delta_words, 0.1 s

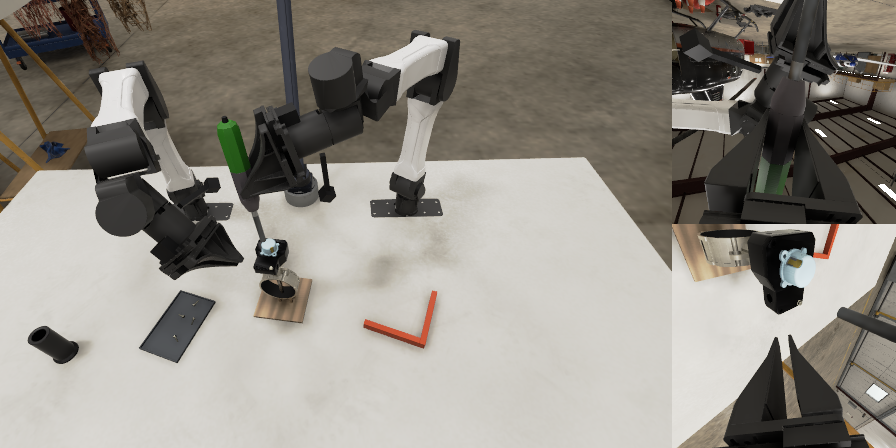R -195 494 362, 61 74 -28, 78 -62 10, 11. L -150 360 399, -93 19 -32, 30 -13 -94, 30. Camera 717, -3 75 66, 100 3 0

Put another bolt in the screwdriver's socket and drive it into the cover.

R left 19 down 19 near 13 tipnear 1 ccw 2 tipleft 6 L left 6 down 8 away 21 tipnear 4 cw 5 tipright 2 close 10
